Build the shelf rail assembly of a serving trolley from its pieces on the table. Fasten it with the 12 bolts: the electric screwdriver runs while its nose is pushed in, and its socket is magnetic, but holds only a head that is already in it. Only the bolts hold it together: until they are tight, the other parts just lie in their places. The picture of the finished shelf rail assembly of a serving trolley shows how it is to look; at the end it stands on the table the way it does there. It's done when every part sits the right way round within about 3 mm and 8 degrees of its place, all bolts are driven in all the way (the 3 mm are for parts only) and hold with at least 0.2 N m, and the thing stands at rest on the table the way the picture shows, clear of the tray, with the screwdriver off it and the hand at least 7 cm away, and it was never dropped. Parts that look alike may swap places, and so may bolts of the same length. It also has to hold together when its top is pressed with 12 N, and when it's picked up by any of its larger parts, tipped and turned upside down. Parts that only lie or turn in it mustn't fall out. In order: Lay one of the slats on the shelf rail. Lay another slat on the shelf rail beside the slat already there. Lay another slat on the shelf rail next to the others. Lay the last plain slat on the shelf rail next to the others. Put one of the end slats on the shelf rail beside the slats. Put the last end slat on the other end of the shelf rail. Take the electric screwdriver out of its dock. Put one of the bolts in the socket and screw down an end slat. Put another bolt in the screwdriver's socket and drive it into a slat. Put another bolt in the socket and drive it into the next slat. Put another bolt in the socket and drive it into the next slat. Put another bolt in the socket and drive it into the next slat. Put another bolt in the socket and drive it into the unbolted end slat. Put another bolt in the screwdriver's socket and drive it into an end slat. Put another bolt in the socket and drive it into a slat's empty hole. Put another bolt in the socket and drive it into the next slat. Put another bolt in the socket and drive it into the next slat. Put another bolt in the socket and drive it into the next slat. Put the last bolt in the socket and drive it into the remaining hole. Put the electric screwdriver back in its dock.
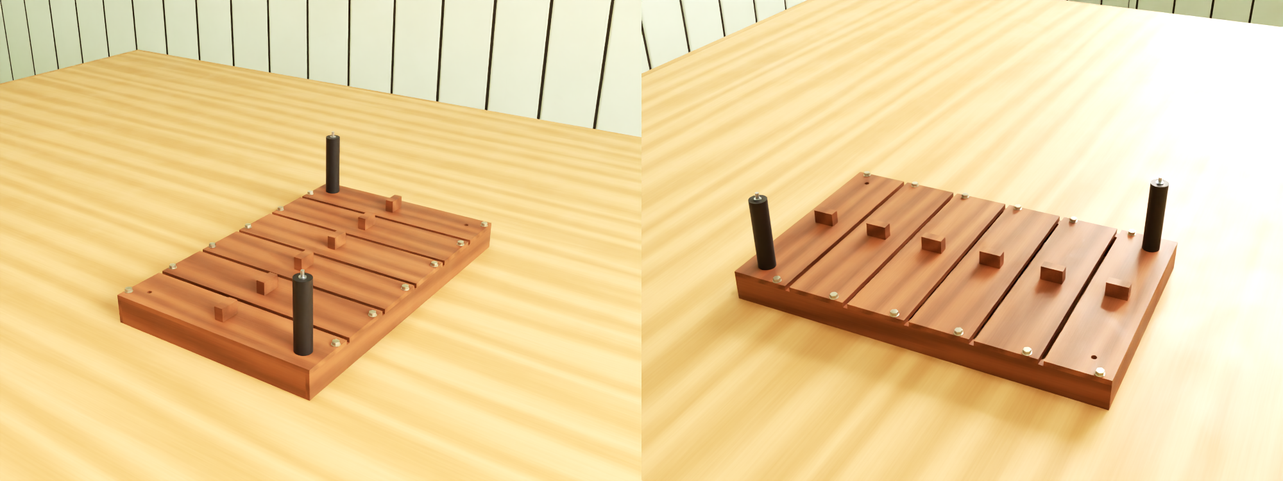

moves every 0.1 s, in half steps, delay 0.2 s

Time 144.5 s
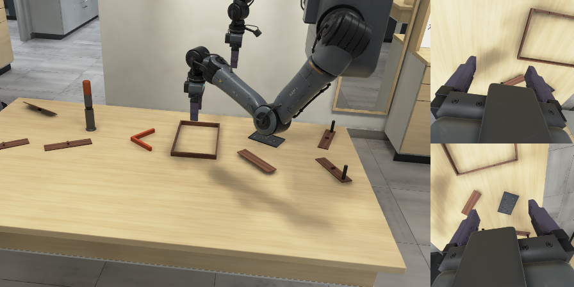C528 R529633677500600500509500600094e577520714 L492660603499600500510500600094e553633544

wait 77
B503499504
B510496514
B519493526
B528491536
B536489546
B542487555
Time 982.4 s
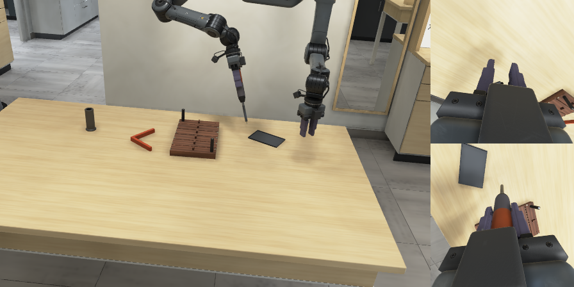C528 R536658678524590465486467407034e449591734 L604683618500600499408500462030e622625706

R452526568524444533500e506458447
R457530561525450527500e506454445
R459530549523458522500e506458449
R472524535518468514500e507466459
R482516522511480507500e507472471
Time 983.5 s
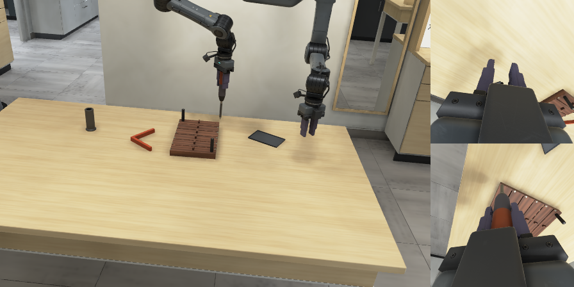C528 R519668700500600500553500415034e451576715 L604683618500600499408500462030e622625706

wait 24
R498500498
R498502498
R496506496
R493510495
R493510495
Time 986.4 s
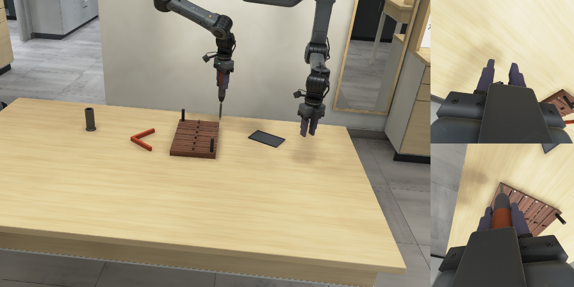C528 R519669700500600500553500415034e451576716 L604683618500600499408500462030e622625706

R494510497
R496510498
R498506498
R500502498
hold
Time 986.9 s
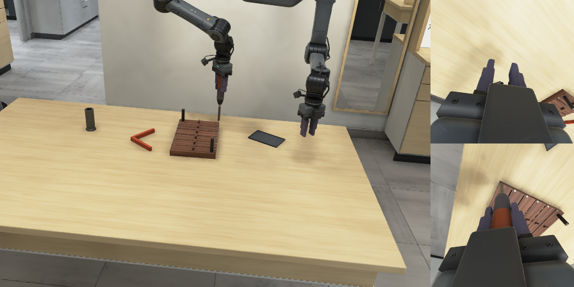C528 R517672699500600500553500415034e451577717 L604683618500600499408500462030e622625706

R500500500
hold
hold
hold
hold
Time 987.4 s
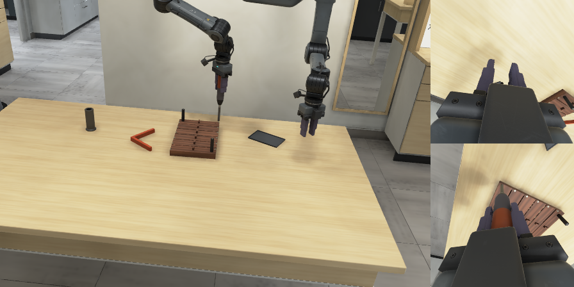C528 R517672699500600500553500415034e451577717 L604683618500600499408500462030e622625706

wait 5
R502496500
R502492500
R500492500
hold
R500500500
R500504500
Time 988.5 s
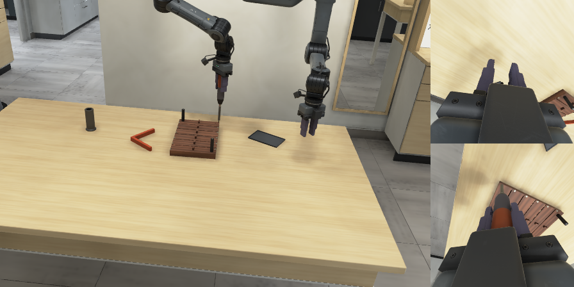C528 R518671699500600500553500415034e451577717 L604683618500600499408500462030e622625706

R500504500
R500502500
R500500500
hold
hold
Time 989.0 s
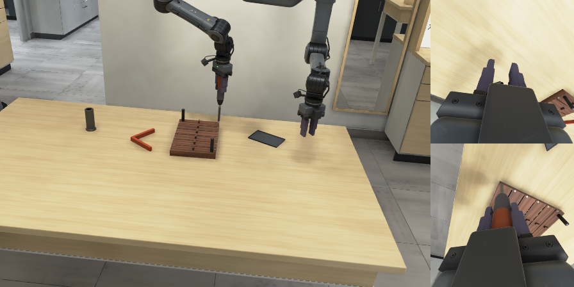C528 R518672699500600500553500415034e451577717 L604683618500600499408500462030e622625706

hold
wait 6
R500500500
hold
R500502498
R498506498
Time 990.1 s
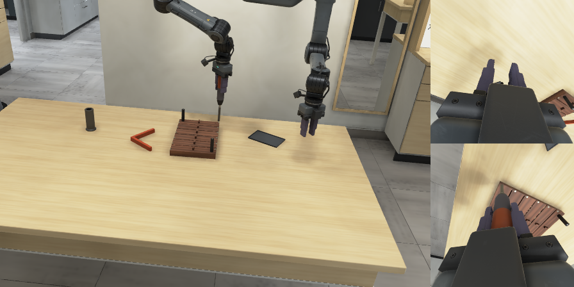C528 R518673699500600500553500415034e451577717 L604683618500600499408500462030e622625706

R498506500
R500506500
R500508498
R500508500
R500508500
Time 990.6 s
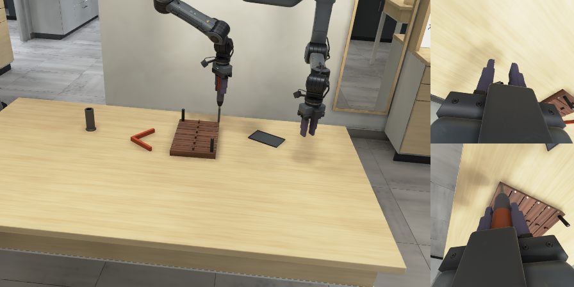C528 R517674699500600500553500415034e451578717 L604683618500600499408500462030e622625706

hold
hold
hold
hold
R500506500
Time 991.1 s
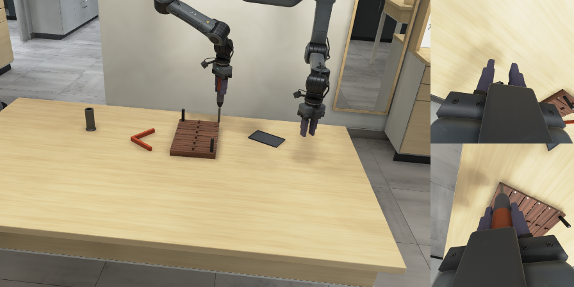C528 R518675699500600501553500415034e451578717 L604683618500600499408500462030e622625706

hold
R500506500
hold
R500506500
hold
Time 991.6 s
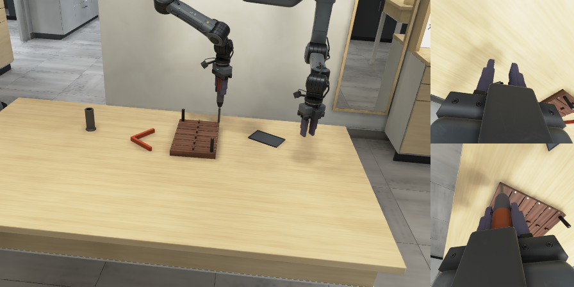C528 R517675699500600501553500415034e451579717 L604683618500600499408500462030e622625706

hold
hold
hold
R498506500
hold
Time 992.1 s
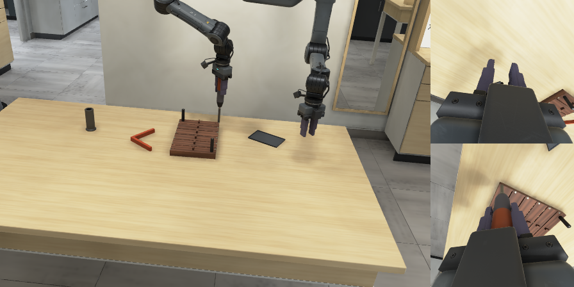C528 R517675699500600501553500415034e451579717 L604683618500600499408500462030e622625706

hold
R500506500
hold
hold
R500506500
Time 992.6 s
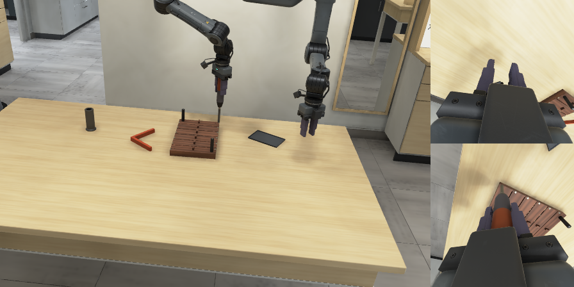C528 R517675699500600501553500415034e451579718 L604683618500600499408500462030e622625706

hold
R500506500
hold
hold
R498506500
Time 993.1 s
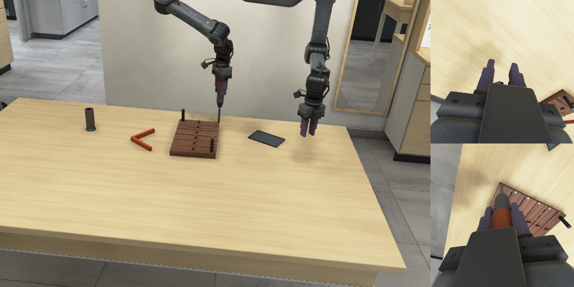C528 R517676699500600501553500415034e451579717 L604683618500600499408500462030e622625706

hold
hold
R500506500
hold
hold
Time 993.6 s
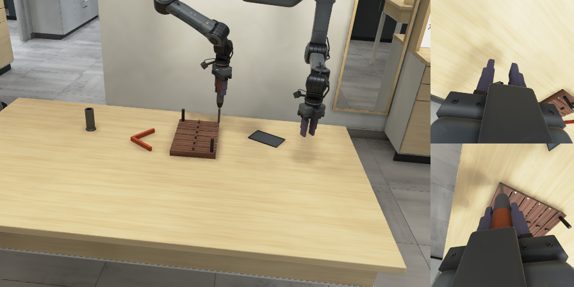C528 R517676699501600501553500415034e451579718 L604683618500600499408500462030e622625706

hold
hold
hold
hold
hold
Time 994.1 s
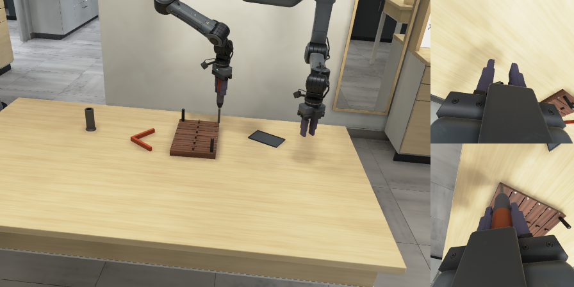C528 R517676699500600501553500415034e451579717 L604683618500600499408500462030e622625706

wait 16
R498502500
R498500502498500498500
R495500505496500496500
R491498507493500495500
R487498512491500491500
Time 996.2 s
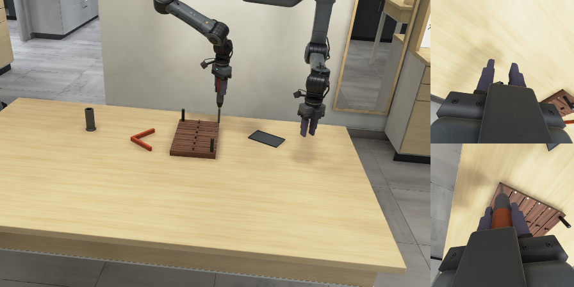C528 R517675699501600500553499415034e451579718 L604683618500600499408500462030e622625706

R482500518488502487500
R476502523484502484500e446482587
R473506525484500482500
R473506525486500482500
R475506525486500484500
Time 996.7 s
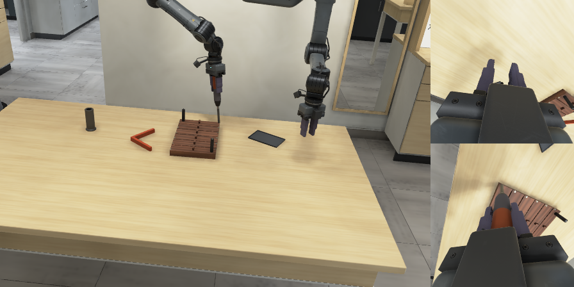C528 R512676704515598487551481416034e439576735 L604683618500600499408500462030e622625707

R478508523486500486500
R480506518488500487500
R485500512493500491500
R493490507496500496500
R500478500
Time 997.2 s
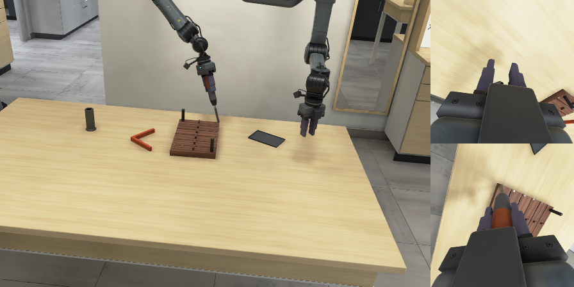C528 R506678709529592474547463420034e431571759 L604683618500600499408500462030e622625707

R507462495504500504500
R514442486511500509500
R524432479516500516500
R533430472523498524500e525494356
R536436468523498525500
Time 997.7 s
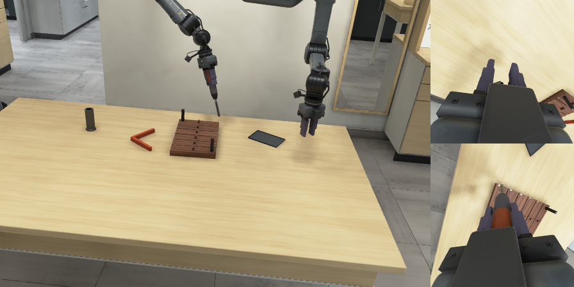C528 R508668708525594478548468418033e430567759 L604683618500600499408500462030e622625707

R530452464521500528500e570484323
R525468473521502524500e575474346
R518478480514500516500e558470397
R509486489507500511500
R504494496
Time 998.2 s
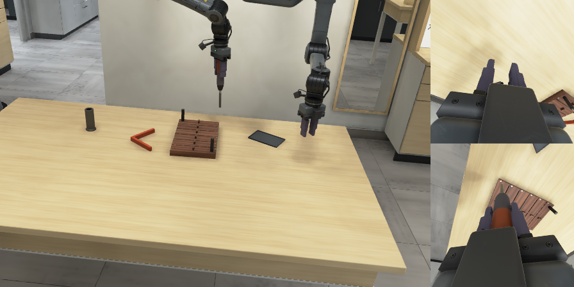C528 R516654700503600498553496415033e444564718 L604683618500600499408500462030e622625706

hold
hold
hold
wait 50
B504494501
B512482504
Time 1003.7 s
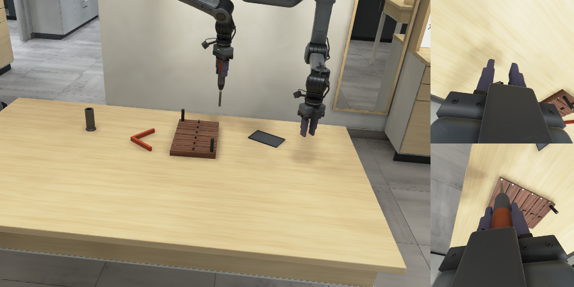C528 R517653699500600500552500415033e449562710 L604683618500600499408500462030e622625707

B520469508
B525462510
B526461509
B522467508
B514479505
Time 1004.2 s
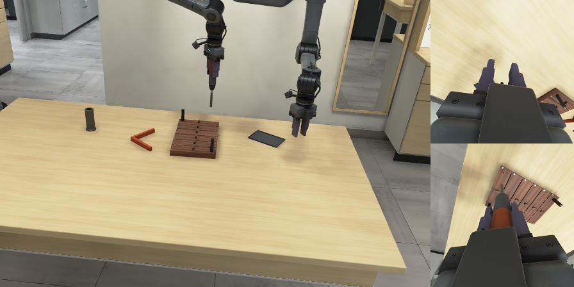C528 R504653696500600500554500416033e436562705 L593683616500600499408499460030e609625705

hold
hold
hold
hold
hold
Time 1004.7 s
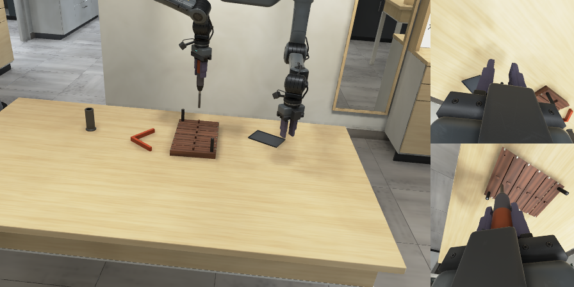C528 R494653692500600500555500417033e425562701 L584683614500600499409500458030e599625703

hold
hold
hold
hold
hold
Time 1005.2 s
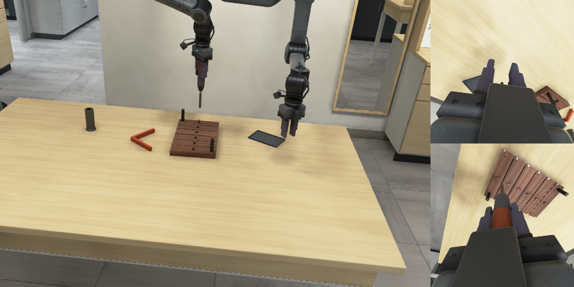C528 R494653692500600500555500417033e425562701 L584683614500600499409500458030e599625703

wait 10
R494498499500502500500
R484496498500504500500e489486507
R465496496500508500500e478468515
R443496495500514500500
R425494493500520500500
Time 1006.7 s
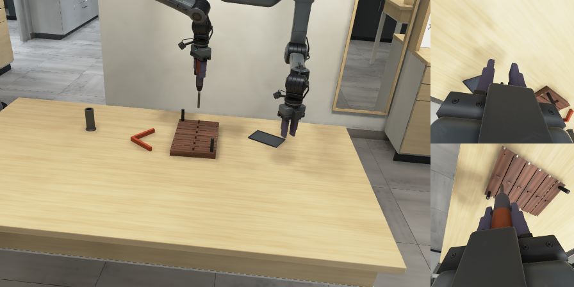C528 R492653692500600500554500416033e424561702 L584683614500600499409500458030e599625703

R410492490500524500500e444472573
R402492487500526500500
R400494488500526500500
R398494488500526502500
R400494488500526502500
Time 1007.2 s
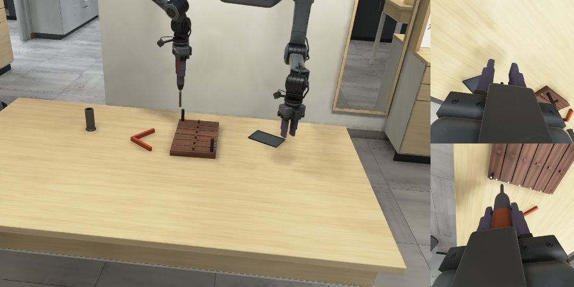C528 R468652689500600500534500406033e411553718 L584683614500600499409500458030e598626703

R402492487498526500500
R400494490498526500500
R400494490500526502500
R400494486500526502500
R399494484500526500500
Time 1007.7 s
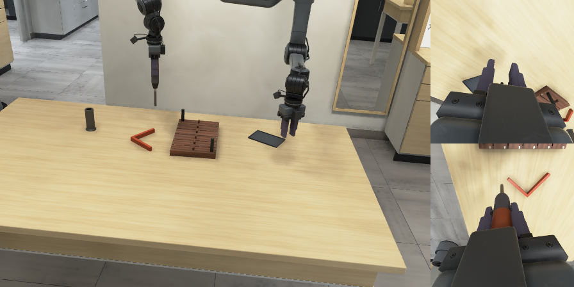C528 R440651686500600500510500400033e403549738 L584683614500600499409500458030e598626703

R400494490500526500500
R400494492500526502500e498490516
R400494490500526502500
R400494486498526500500
R400496488498526500500
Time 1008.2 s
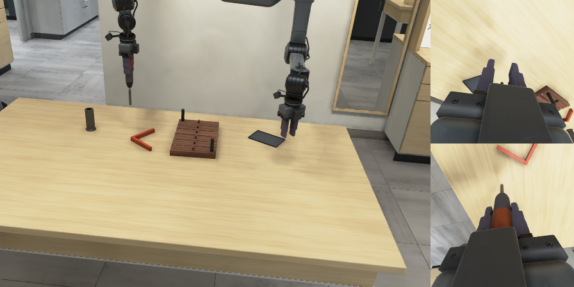C528 R413650683500600500485500401033e401547746 L584683614500600499409500458030e599625703

R400496488500526502500e502494480
R401496483500526502500
R407494483500524502500
R418496491500520502500
R439496493500516502500
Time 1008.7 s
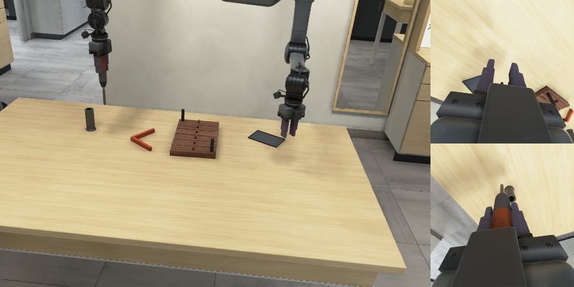C528 R385649678500600500460500408033e402547743 L584683614500600499409500458030e599625703

R459496495500510500500
R477494497500506500500
R490496499
hold
hold
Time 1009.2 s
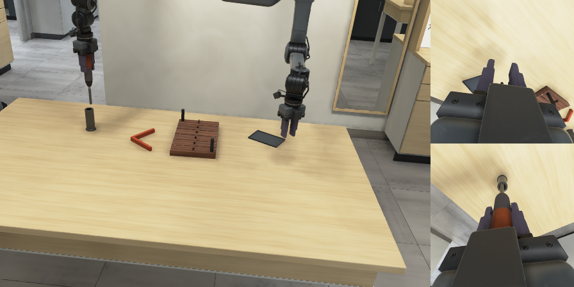C528 R372649677500600500450500413033e403548736 L584683614500600499409500458030e599625703

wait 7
R496500502
R495506505
R493514507
R491520507
R489530505
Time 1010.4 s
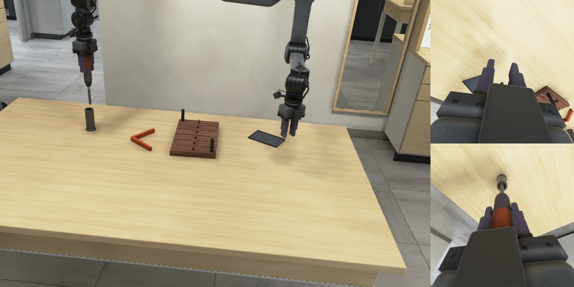C528 R372650677500600500450500413033e403548736 L584683614500600499409500458030e599625703

R491538505
R496544504
R498546502
R500548498e510522479
R500546498
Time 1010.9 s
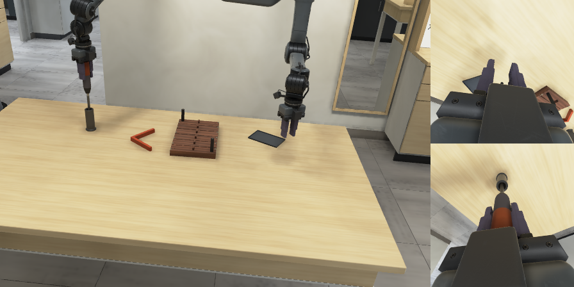C528 R370659679500600500450500413033e405554733 L584683614500600499409500458030e599625703

R500542498
R498540502
R498532500
R498524498
R498516500
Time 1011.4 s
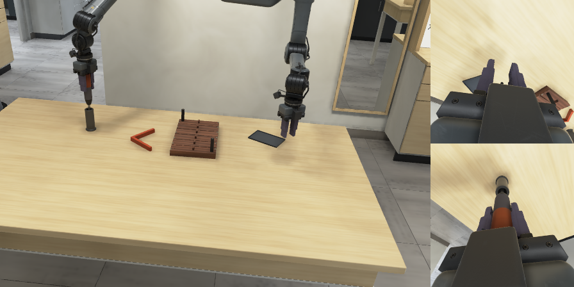C528 R370673679500600500450500413033e408561727 L584683614500600499409500458030e599625703

R498512500
R498508500
R498506500
R500504500
hold
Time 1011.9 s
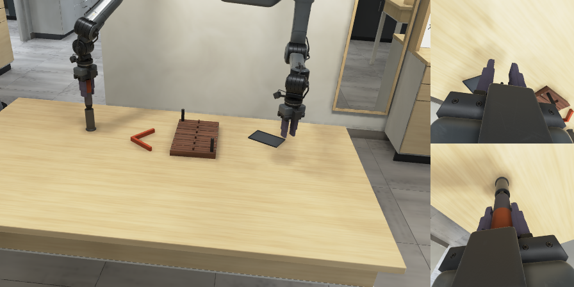C528 R369678679500600500450500413033e410565725 L584683614500600499409500458030e599625703

hold
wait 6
R500500498
R500502498
R500502500
R500504500
